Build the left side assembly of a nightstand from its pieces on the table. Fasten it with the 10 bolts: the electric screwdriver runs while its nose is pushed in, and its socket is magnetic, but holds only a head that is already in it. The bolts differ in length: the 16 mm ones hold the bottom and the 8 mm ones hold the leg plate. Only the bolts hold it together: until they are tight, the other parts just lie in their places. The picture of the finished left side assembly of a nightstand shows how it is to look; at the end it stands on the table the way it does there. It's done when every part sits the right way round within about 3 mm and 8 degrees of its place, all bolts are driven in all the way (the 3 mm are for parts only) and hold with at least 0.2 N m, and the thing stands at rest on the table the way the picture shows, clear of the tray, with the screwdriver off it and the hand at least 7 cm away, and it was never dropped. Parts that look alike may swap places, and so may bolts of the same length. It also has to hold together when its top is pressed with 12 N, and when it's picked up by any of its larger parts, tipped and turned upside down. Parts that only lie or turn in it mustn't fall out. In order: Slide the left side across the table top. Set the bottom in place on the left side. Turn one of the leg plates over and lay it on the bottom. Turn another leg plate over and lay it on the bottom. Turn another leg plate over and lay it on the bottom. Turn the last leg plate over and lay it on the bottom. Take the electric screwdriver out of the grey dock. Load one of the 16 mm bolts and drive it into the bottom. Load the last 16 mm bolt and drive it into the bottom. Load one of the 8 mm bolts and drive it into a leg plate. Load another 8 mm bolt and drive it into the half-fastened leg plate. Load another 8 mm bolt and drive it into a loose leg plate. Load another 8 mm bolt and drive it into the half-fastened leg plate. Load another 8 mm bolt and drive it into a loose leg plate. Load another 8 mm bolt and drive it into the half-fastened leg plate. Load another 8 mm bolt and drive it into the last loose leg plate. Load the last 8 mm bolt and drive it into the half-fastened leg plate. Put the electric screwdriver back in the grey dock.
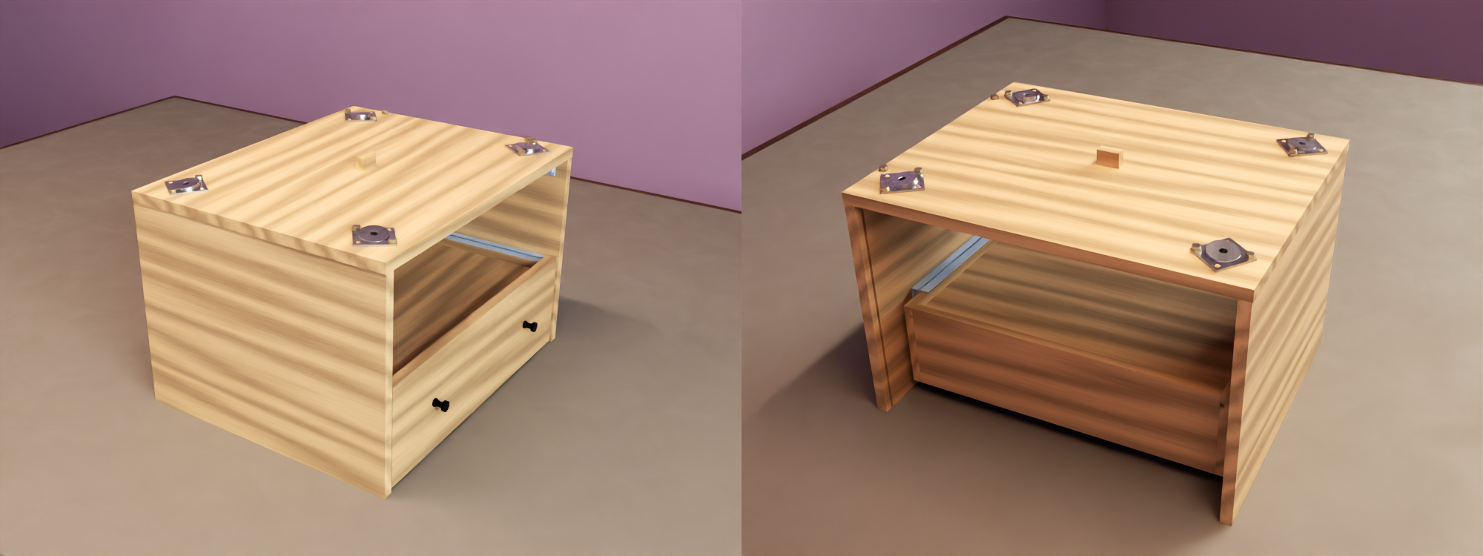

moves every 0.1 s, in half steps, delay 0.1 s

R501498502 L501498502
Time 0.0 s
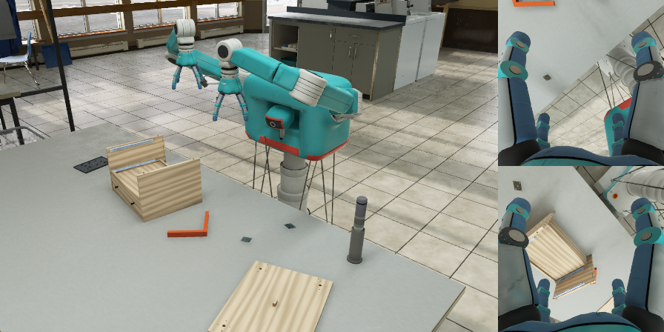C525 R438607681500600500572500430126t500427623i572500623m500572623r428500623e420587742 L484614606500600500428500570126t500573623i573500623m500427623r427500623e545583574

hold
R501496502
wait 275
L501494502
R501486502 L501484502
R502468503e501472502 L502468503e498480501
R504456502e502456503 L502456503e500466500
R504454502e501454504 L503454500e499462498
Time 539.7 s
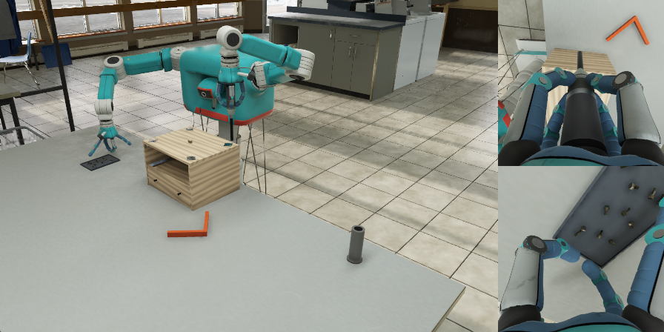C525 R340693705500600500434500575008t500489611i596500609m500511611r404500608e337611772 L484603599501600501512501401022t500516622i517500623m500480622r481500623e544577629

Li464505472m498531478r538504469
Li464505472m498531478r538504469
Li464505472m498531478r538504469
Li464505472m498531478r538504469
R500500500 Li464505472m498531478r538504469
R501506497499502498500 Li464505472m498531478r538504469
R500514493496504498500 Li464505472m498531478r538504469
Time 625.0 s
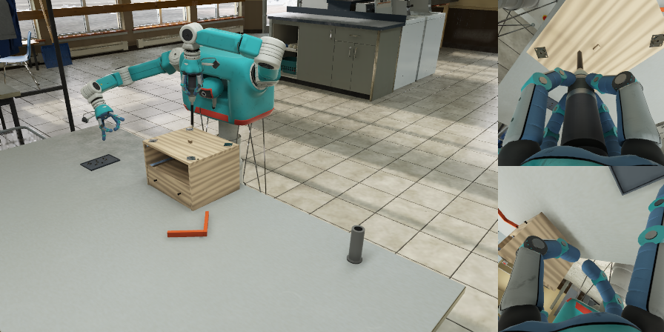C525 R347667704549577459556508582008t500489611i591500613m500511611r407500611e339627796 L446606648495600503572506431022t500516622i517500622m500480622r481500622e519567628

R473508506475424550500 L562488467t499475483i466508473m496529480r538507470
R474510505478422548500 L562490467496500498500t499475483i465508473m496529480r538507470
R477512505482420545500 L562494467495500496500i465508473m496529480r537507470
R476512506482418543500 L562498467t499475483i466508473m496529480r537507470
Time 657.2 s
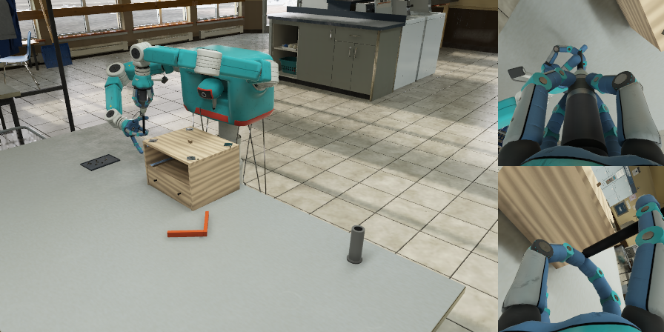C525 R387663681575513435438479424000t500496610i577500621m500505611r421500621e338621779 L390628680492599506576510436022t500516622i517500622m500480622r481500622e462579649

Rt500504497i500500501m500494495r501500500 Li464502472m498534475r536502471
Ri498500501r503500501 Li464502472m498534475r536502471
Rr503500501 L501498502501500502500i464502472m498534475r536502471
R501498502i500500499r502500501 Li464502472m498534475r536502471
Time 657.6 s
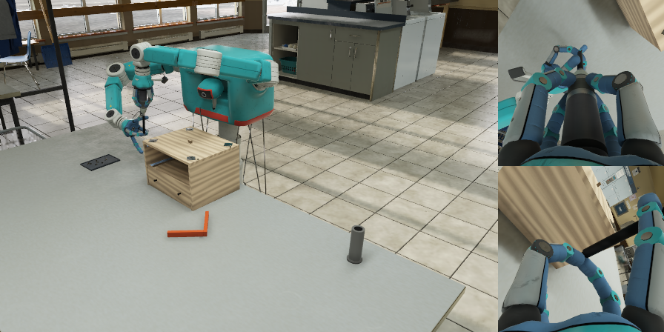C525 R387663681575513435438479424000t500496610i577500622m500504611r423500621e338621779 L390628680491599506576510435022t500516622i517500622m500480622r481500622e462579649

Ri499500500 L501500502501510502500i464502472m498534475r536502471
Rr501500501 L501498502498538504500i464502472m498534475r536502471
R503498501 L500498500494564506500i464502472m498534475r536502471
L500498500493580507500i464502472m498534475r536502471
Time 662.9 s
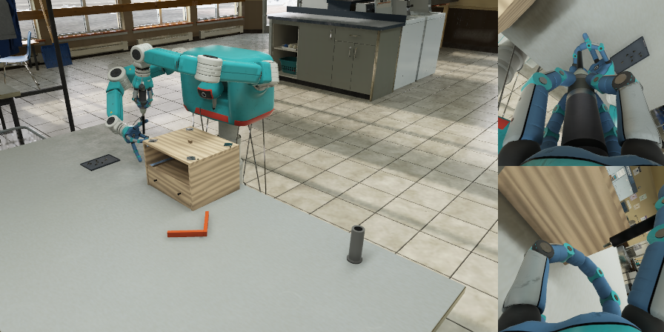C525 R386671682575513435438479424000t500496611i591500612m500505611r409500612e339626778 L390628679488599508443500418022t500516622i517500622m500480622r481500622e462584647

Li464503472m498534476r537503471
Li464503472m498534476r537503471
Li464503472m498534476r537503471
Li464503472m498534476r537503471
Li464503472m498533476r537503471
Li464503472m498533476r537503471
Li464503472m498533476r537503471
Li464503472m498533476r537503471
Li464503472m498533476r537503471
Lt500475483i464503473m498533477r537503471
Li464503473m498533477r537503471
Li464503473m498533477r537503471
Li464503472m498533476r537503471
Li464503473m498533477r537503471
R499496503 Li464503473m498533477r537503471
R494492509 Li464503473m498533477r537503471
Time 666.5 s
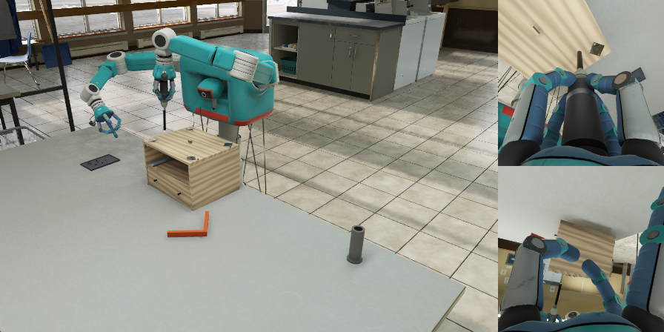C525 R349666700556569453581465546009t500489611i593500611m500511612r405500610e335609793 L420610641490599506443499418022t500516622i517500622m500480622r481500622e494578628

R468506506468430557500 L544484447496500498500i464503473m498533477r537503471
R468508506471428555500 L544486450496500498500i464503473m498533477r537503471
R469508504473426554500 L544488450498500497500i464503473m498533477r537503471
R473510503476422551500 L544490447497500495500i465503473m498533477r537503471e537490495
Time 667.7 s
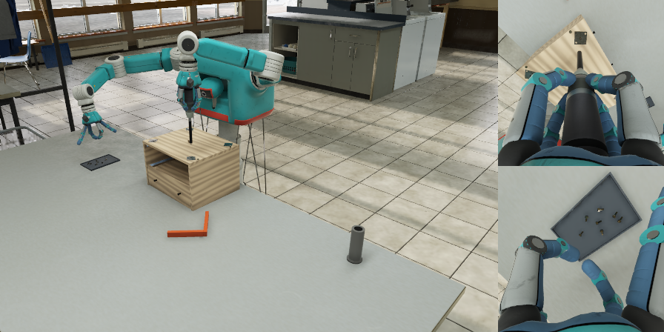C525 R328677702519597484418525552009t500489611i593500611m500511612r405500610e336611780 L449608605496600500443498418022t500516622i517500622m500480622r481500622e517577624

R479526501503410527500 L529530471i465503473m498533477r537503471
R481532500506412524500 L518526481i465503473m498533477r537503471
R481538500507420522500 L511522491499500498500i465503472m498533477r537503470
R481542500505436516500 L505512497i465503472m498533477r537503470
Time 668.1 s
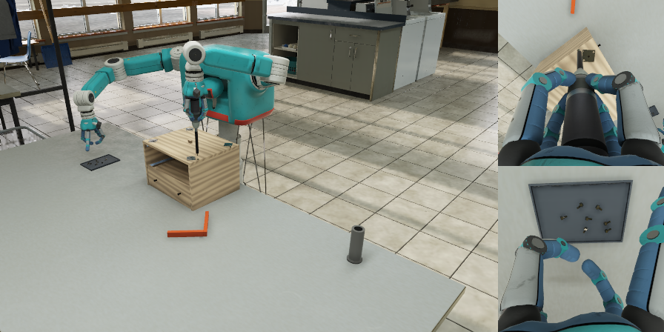C525 R323684703506600496401505490009t500489611i593500611m500511612r405500610e337613774 L454615599497600499443498418022t500516622i517500622m500480622r481500622e521580623

R486540500504456509500 L503504501i465503473m498533477r537503471
R493532500503476505500 Li465503473m498533477r537503471
R498520501502490503500 Li465503472m498533477r537503470
Li465503472m498533477r537503470
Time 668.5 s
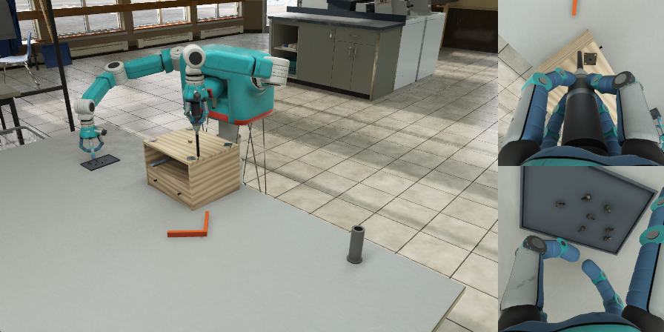C525 R320692702500600500407500462009t500489611i593500611m500511612r405500610e339617769 L454617598498600499443498418022t500516622i517500622m500480622r481500622e522581623

Li465503472m498533477r537503470
R501496502 Li465503473m498533477r537503471
Li465503473m498533477r537503471
Li465503472m498533477r537503470
Li465503472m498533477r537503470
Li465503472m498533477r537503470
Li465503473m498533478r537503471
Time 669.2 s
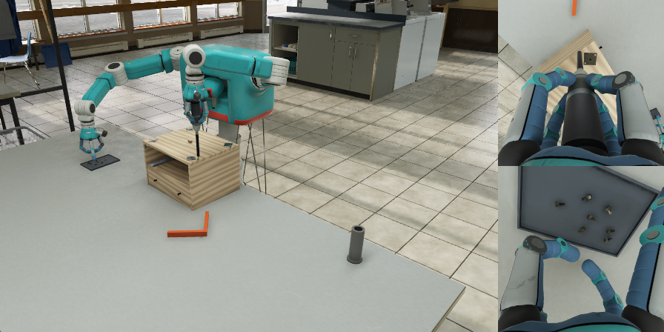C525 R320693702500600500408500462009t500489611i593500611m500511612r405500610e339617769 L454617598498600499443498418022t500516622i517500622m500480622r481500622e522581623

Li465503473m498533478r537503471
Li465503472m498533477r537503470
Li465503473m498533477r537503471
Li465503473m498533477r537503471
Li465503472m498533477r537503470
Li465503472m498533477r537503470
L498496504i465503473m498533477r537503471
L493496504i465503473m498533477r537503471
L489496505i465503472m498533477r537503470
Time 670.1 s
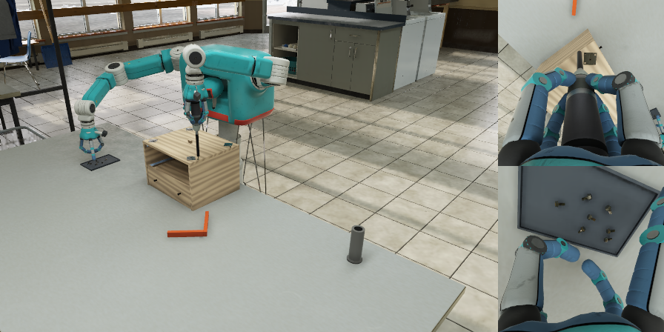C525 R320693702500600500408500462009t500489611i593500611m500511612r405500610e339617769 L454617598498600499443498418022t500516622i517500622m500480622r481500622e522581623

L486496507i465503472m498533477r537503470
L487496506i465503472m498533477r537503470
L491496504i465503473m498533477r537503471
L497498502i465503473m498533477r537503471
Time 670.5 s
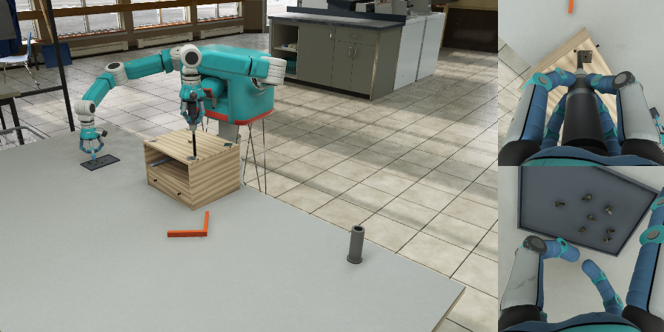C525 R320693702500600500408500462009t500489611i593500611m500511612r405500610e339617769 L451617599498600499443498418022t500516622i517500622m500480622r481500622e519581623

Li465503472m498533477r537503470
L502498503i465503472m498533477r537503470
L502498503i465503472m498533477r537503470
L502500503i465503473m498533477r537503470
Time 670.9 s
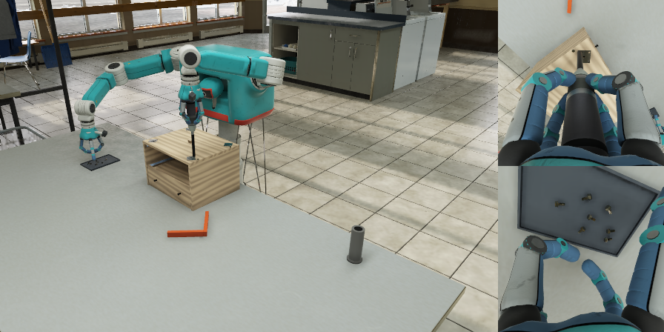C525 R320693702500600500408500462009t500489611i593500611m500511612r405500610e339617769 L451618599498600499443498418022t500516622i517500622m500480622r481500622e518581623

L501500502i465503473m498533477r537503470
L503500501i465503472m498533477r537503470
L501500502i465503472m498533477r537503470
L502500503i465504473m498533477r537503470
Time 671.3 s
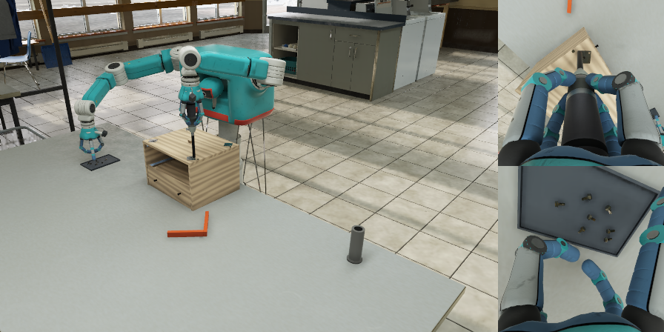C525 R320693702500600500408500462009t500489611i593500611m500511612r405500610e339617769 L451619599498600499443498418022t500516622i517500622m500480622r481500622e519582623

L501502502i465504473m498533477r537503470
Li465504473m498533477r537503470
Li465504473m498533477r537503470
Li465504473m498533477r537503471
Li465504473m498533477r537503471
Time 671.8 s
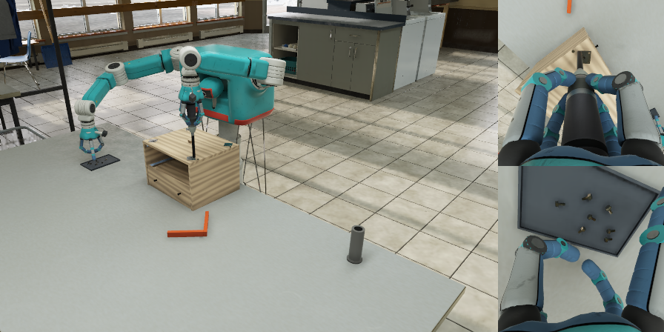C525 R320693702500600500408500462009t500489611i593500611m500511612r405500610e339618769 L451619599498600499443498418022t500516622i517500622m500480622r481500622e519582623

Li465504473m498533477r537503470
Li465504473m498533477r537503470
Li465504473m498533477r537503470
L501498502i465504473m498533477r537503470
L503494501i465504473m498533477r537503470
L504492502i465504473m498533477r537503470
L502490503i465504473m498533477r537503470
Li465504473m498533477r537503470
L501492502i465504473m498533477r537503470
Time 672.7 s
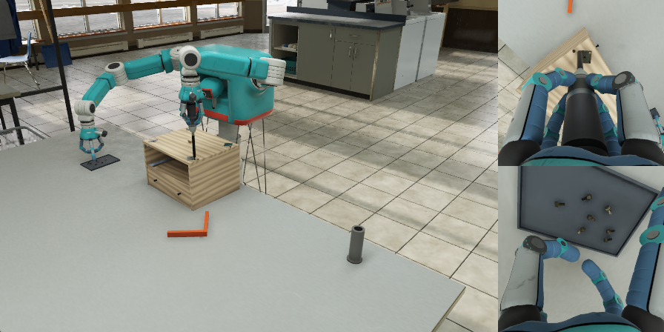C525 R320693702500600500408500462009t500489611i593500611m500511612r405500610e339618769 L451618599498600499443498418022t500516622i517500622m500480622r481500622e519581623

L501496502i465504473m498533477r537503470
L501498502i465504473m498533477r537503470
L501500502i465504473m498533477r537503470
Li465504473m498533477r537503470
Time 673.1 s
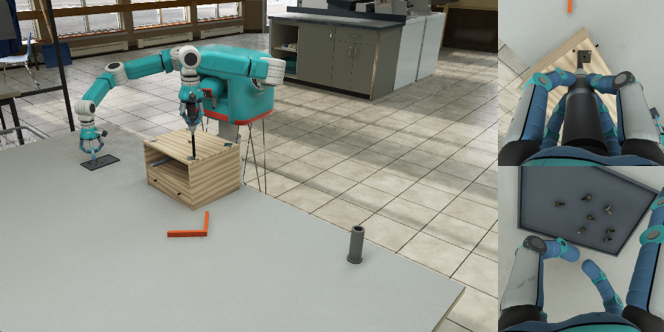C525 R320693702500600500408500462009t500489611i593500611m500511612r405500610e339617769 L451618599498600499443498418022t500516622i517500622m500480622r481500622e519581623

L501500502i465504473m498533477r537503470
Li465504473m498533477r537503470
L502500503i465504473m498533477r537503470
Li465504473m498533477r537503470
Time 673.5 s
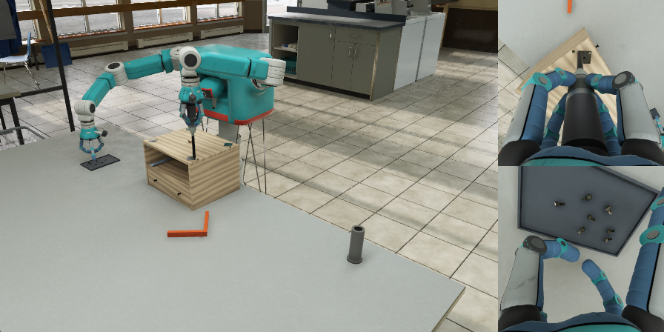C525 R320693702500600500408500462009t500489611i593500611m500511612r405500610e339617769 L451619599498600499443498418022t500516622i517500622m500480622r481500622e519582623

Li465504473m498533477r537503470
Li465504473m498533477r537503470
Li465504473m498533477r537503470
Li465504473m498533477r537503470
Li465504473m498533477r537503470
Li465504473m498533477r537503470
L501498502i465504473m498533477r537503470
L501504502i465504473m498533477r537503470
L501508502i465504473m498533477r537503470
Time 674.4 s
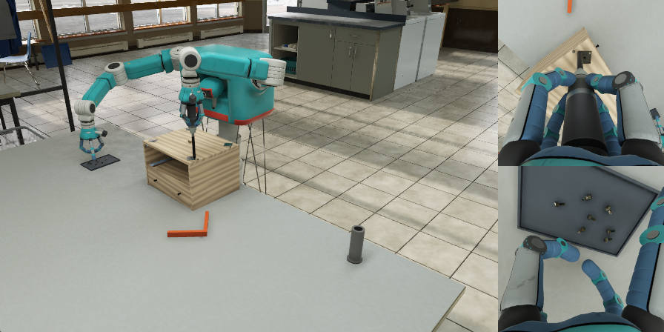C525 R320693702500600500408500462009t500489611i593500611m500511612r405500610e339617769 L451620599498600499443498418022t500516622i517500622m500480622r481500622e519582623

L501512502i465504473m498533477r537503470
Li465504473m498533477r537503470
Li465504473m498533477r537503471
Li465504473m498533477r537504471
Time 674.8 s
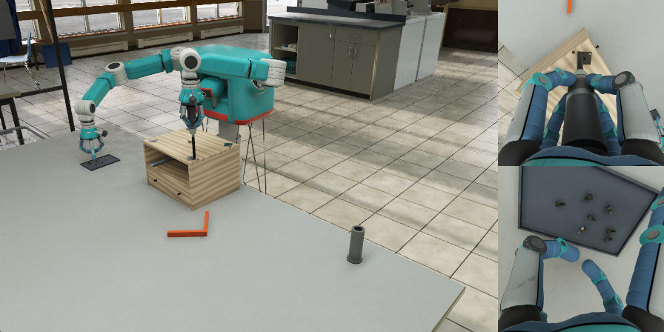C525 R320693703500600500408500462009t500489611i593500611m500511612r405500610e339618769 L451621599498600498443497418022t500516622i517500622m500480622r481500622e519582623

Li465504473m498533477r537504471
Li465504473m498533477r537504471
L503508501i465504473m498533477r537504471
Li465504473m498533477r537504471
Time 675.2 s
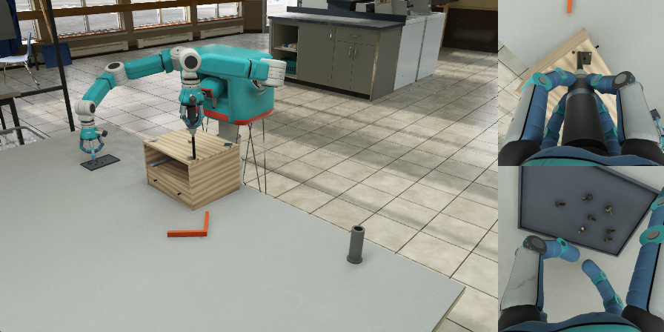C525 R320693703500600500408500462009t500489611i593500611m500511612r405500610e339618769 L451621599498600498443497418022t500516622i517500622m500480622r481500622e519582623

L500508500i465504473m498533477r537504471
L500508500i465504473m498533477r537504471
L501510502i465504473m498533477r537504471
Li465504473m498533477r537504471
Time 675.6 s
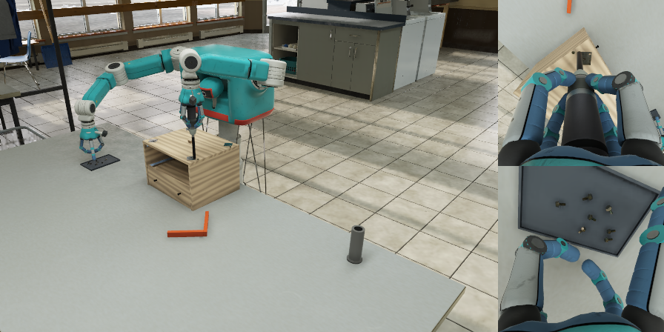C525 R320693703500600500408500462009t500489611i593500611m500511612r405500610e339618769 L451621599498600498443497418022t500516622i517500622m500480622r481500622e519583623

Li465504473m498533477r537504471
Li465504473m498533477r537504471
Li465504473m498533477r537504471
L502510499i465504473m498533477r537504471
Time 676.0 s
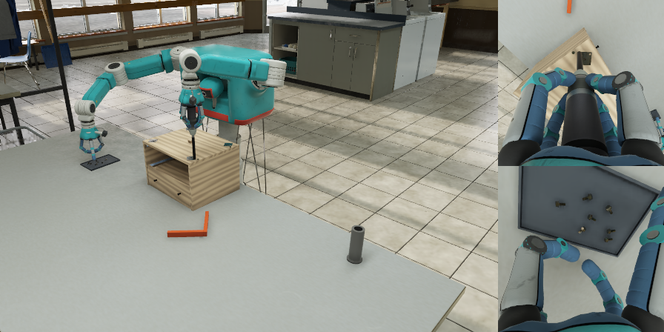C525 R320693703500600500408500462009t500489611i593500611m500511612r405500610e339618769 L451621599498600498443497418022t500516622i517500622m500480622r481500622e519583623

Li465504473m498533477r537504471
Li465504473m498533477r537504471
Li465504473m498533477r537504471
L501510502i465504473m498533477r537504471
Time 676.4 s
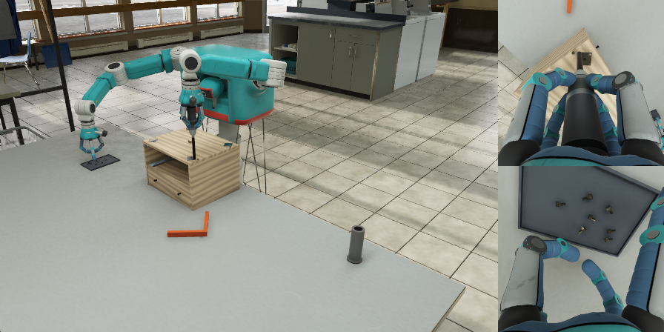C525 R320693703500600500408500462009t500489611i593500611m500511612r405500610e339618769 L451621599498600498443497418022t500516622i517500622m500480622r481500622e519583623

Li465504473m498533477r537504471
Lt499475483i465504473m498533477r537504470
Li465504473m498533477r537504470
Li465504473m498533477r537504471
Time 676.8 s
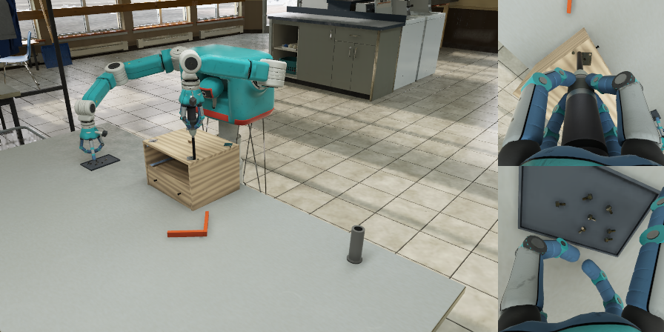C525 R320693703500600500408500462009t500489611i593500611m500511612r405500610e339618769 L451622599498600498443497418022t500516622i517500622m500480622r481500622e519583623

Li465504473m498533477r537504471
L501510502t499476483i465504473m498533477r537504471
Li465504473m498533477r537504471
Li465504473m498533477r537504471
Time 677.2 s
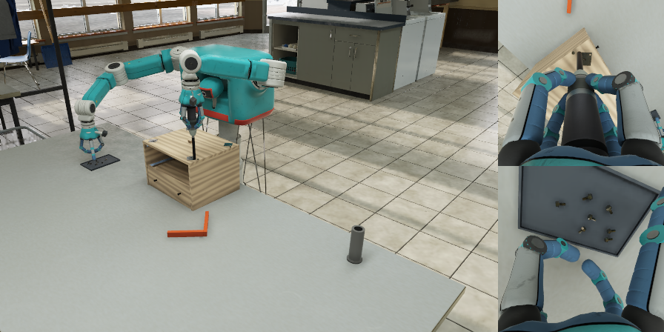C525 R320693703500600500408500462009t500489611i593500611m500511612r405500610e339618769 L451622599498600498444497417022t500516622i517500622m500480622r481500622e519583623

Lt499475483i465504473m498533477r537504471
Li465504473m498533477r537504471
Li465504473m498533477r537504471
R500498500 Lt499476483i465504473m498533477r537504470
